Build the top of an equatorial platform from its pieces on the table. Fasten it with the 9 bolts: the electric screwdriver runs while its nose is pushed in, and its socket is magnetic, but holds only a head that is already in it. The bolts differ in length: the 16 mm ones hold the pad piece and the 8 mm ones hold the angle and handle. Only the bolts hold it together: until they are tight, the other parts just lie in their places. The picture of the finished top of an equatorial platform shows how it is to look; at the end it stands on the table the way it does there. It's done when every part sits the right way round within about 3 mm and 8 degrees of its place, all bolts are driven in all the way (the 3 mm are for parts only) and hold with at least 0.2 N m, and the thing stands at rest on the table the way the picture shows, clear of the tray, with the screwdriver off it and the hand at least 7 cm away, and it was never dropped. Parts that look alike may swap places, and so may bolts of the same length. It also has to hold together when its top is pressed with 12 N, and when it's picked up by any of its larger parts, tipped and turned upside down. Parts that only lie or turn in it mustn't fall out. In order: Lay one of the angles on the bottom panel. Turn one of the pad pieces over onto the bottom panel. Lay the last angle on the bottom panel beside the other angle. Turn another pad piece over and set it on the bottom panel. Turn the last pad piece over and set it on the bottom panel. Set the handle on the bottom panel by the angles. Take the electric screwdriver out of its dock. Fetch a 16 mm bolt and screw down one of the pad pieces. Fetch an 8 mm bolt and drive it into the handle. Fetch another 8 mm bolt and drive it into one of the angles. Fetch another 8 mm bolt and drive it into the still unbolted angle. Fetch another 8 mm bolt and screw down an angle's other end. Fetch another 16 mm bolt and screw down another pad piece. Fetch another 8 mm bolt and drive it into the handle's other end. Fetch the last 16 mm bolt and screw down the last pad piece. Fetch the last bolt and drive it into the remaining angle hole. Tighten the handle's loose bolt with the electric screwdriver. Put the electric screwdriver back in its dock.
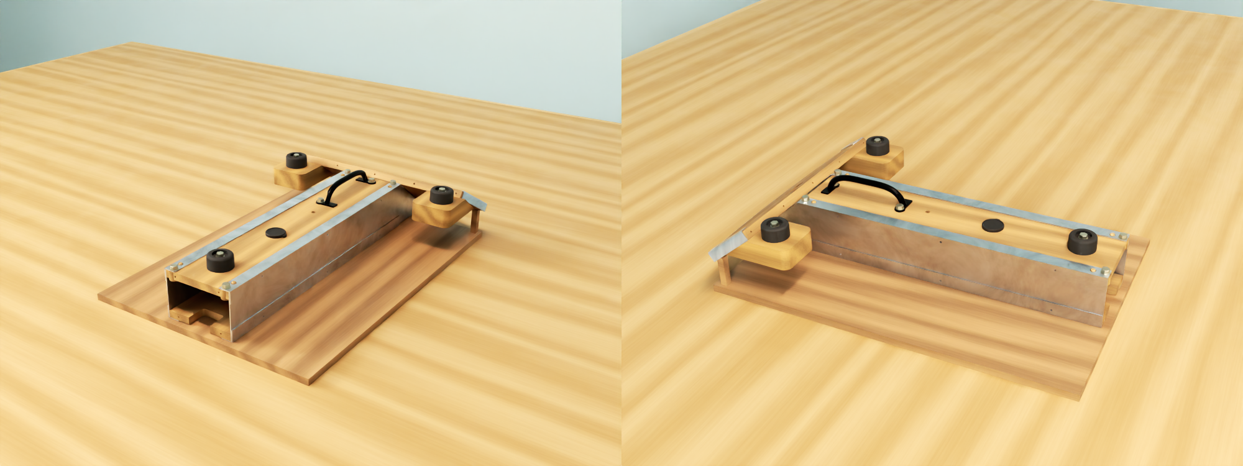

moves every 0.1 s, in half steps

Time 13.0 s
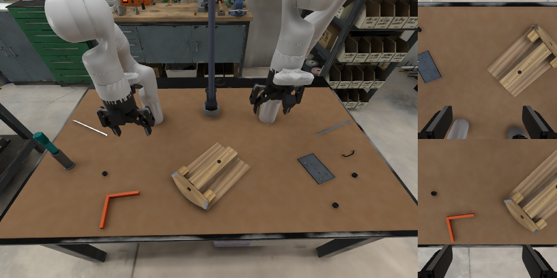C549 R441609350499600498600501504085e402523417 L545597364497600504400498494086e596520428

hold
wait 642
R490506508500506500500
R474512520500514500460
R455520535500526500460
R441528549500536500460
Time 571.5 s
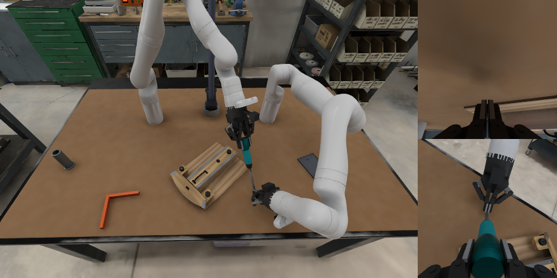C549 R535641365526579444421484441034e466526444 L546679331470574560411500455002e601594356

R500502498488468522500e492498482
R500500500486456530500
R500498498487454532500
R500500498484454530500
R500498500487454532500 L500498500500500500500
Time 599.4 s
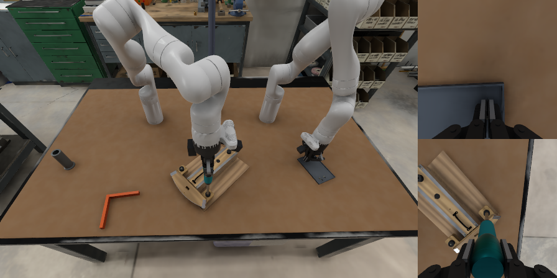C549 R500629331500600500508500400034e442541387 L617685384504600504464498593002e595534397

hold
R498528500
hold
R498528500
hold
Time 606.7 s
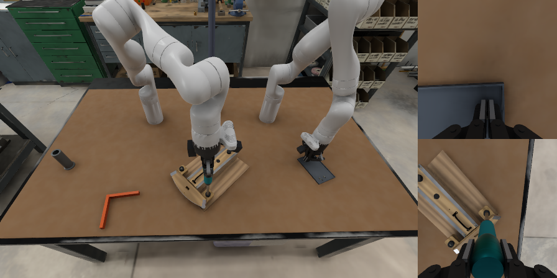C549 R500630331501600500508500400034e442541387 L617685384504600504464498593002e595534397

L500482502500502500500
R500522500 L498462500500508500500
R500516500 L492456492502524502500
R498508500 L484468488506540506500
R496504500500500498500 L480484484506550508500
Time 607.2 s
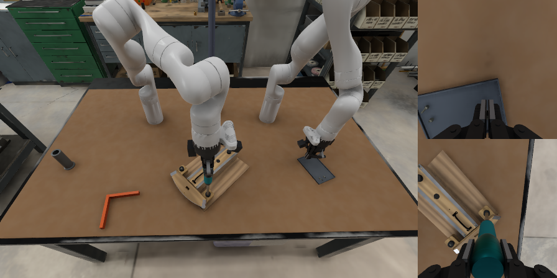C549 R500630331501600500508500400034e442541387 L615677383502600506484495599002e591530402

R490500498502500496500 L478496484506556510500
R484502494504500490500 L480500484504556512500
R476504492506500486500 L480500484504556512500
R470506490506502482500 L478498484502556514500
R468508491506500480500 L478500486502556514500
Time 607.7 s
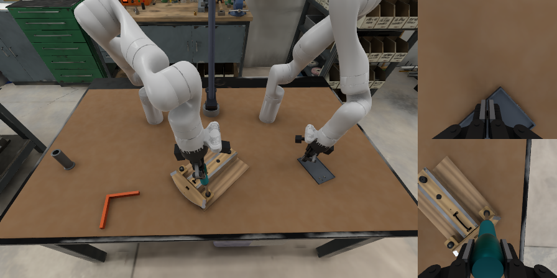C549 R494630329514599504507503400034e432540386 L612676379495599510536492593002e596532401

R466510489508500480500 L480498484500556514500
R466512487508500480500 L478500482500556516500
R468514491508500480500 L480500484498554516500
R472512492506500484500 L478500486498554516500
R480510494504500488500 L478498484498554518500
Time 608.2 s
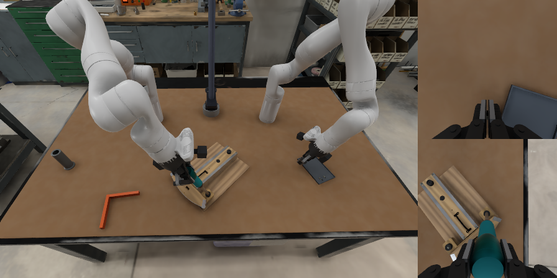C549 R485631327531594510509508401034e416541384 L608676373488598514578501562002e602534398

R486508496502500492500 L480500482496554518500
R492506498502500496500 L480500484496554518500
R496504498502500498500 L480498486494554520500
R498500500 L480498486494554520500
R500498500 L480500482494552520500
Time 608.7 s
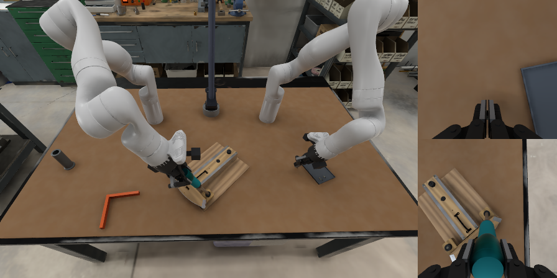C549 R483632326535593511509509401034e412543383 L604677367479596518597518516002e610539395

R500494502 L478502482494552522500
R500490500 L480500484492552524500
R500486500 L480500486490552524500
R502480500 L478500484490550524500
R504468504 L478498484490550524500
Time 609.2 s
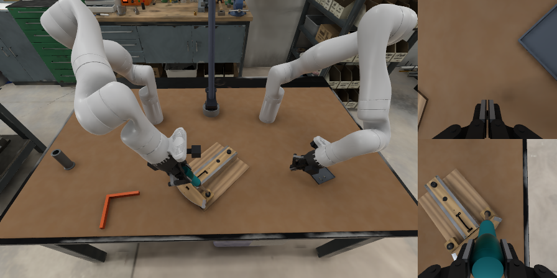C549 R483629326534593512509509401034e413542383 L598678361469592523587537468002e618545390

R512460508498502498500 L480500484488550524500
R536468523492502498500 L480500484488550526500
R559486541488504498500 L480500484488550526500
R571492551486504498500 L478498484486548526500
R569496551486506498500 L478500484486548528500
